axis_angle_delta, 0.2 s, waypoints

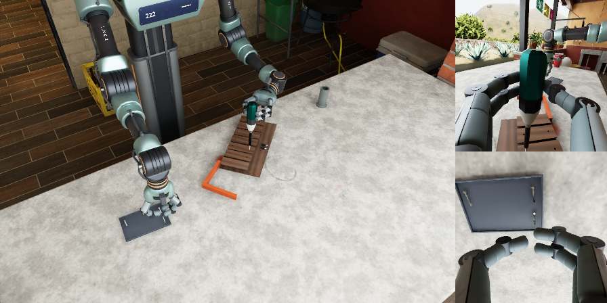R 604 -319 56, -1 -5 -100, 13 99 -5, 6, tips 0 -12 130, 12 11 131, -12 11 131. L 489 107 193, 50 -87 4, -87 -50 1, 27, tips 0 23 145, 12 -21 146, -12 -21 146. Base. Camera 1252 -496 964, -59 39 -70, 55 84 0

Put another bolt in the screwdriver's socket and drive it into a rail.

right position: 0.0 0.0 0.0; gripper: 0.7; thumb: 0.0 -0.1 0.0; index: 0.0 -0.1 0.0; middle: 0.0 0.0 -0.1
left position: 0.0 0.1 -0.4; gripper: 1.2; thumb: 0.0 -2.6 -1.1; index: 0.0 2.4 -1.1; middle: 0.0 2.2 -0.9
base: 0.0 0.0 0.0
